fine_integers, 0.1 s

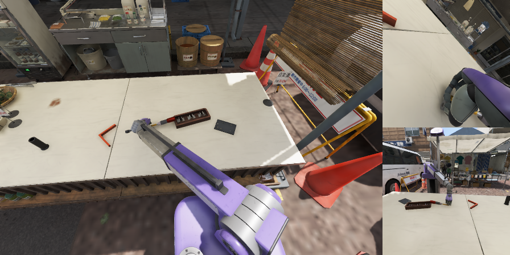R 697 442 757, 8 -7 -99, 99 9 7, 0, tips 18 43 103, 20 54 103, 7 33 75, -8 30 67, -17 31 60. Base. Head -5 54. Camera 29 166 1653, 58 -5 -81, -9 -100 0
69665,44161,75654,20499,22335,6,0,1756,4302,10304,1958,5392,10251,686,3326,7474,-819,2965,6719,-1730,3111,5958,0,0,0,-877,9425

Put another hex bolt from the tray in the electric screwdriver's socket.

69692,43941,75628,20498,22341,10,41,1803,4504,10195,1984,5145,10081,682,3341,7484,-885,2973,6613,-1590,3119,5965,0,-8,0,-882,9417
